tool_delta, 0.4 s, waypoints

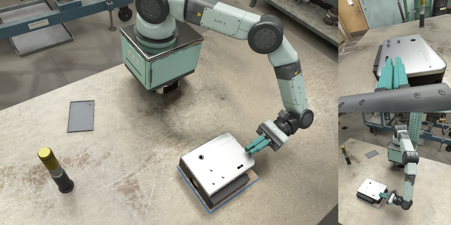R 330 727 409, -83 17 -54, -54 -1 84, 6. Camera 829, 6 80 60, 100 -8 0

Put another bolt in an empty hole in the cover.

R500500500500500500515
